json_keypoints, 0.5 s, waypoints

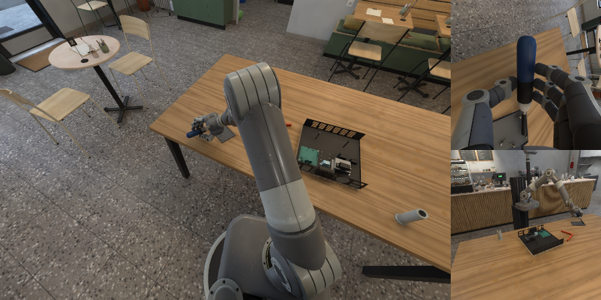R 585 434 63, 11 72 -69, 60 50 62, 26, tips 0 -26 176, 30 22 178, 0 23 178, -30 23 178. Base. Head 12 56. Camera 10 172 788, 55 12 -83, 21 -98 0
{"arm": {"points": [571.5, 348.5, 145.8, 571.4, 422.8, 48.8, 598.9, 445.9, 77.2], "thumb": [0.0, -26.3, 175.6], "index": [30.3, 22.5, 177.7], "middle": [0.0, 22.8, 177.5], "ring": [-30.3, 23.1, 177.8]}, "base": [0.0, 0.0, 0.000], "head": [0.209, 0.977]}

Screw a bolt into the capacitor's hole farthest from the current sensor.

{"arm": {"points": [584.3, 346.9, 143.9, 586.6, 425.7, 52.2, 605.2, 441.7, 71.7], "thumb": [0.0, -2.4, 165.7], "index": [30.3, 8.5, 171.7], "middle": [0.0, 9.7, 173.4], "ring": [-30.3, 10.1, 173.7]}}
